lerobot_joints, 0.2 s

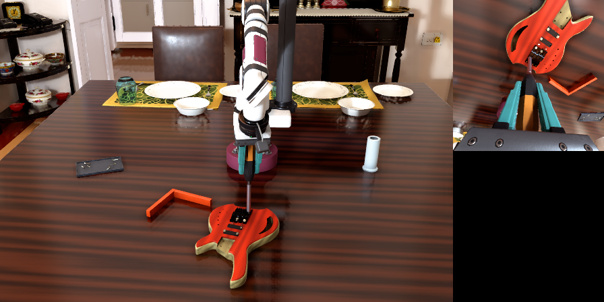R joints -1 35 87 -30 91 145, 371 -6 923, -33 -6 -94, 17 -99 0, 27. Camera 1430 4 1467, -90 -6 -42, -6 100 -1
{"j1.pos": -1.1, "j2.pos": 35.3, "j3.pos": 87.2, "j4.pos": -30.2, "j5.pos": 91.3, "j6.pos": 145.5, "grip.pos": 34}

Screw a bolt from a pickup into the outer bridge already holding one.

{"j1.pos": -1.1, "j2.pos": 35.8, "j3.pos": 86.7, "j4.pos": -30.4, "j5.pos": 92.0, "j6.pos": 145.1, "grip.pos": 22}
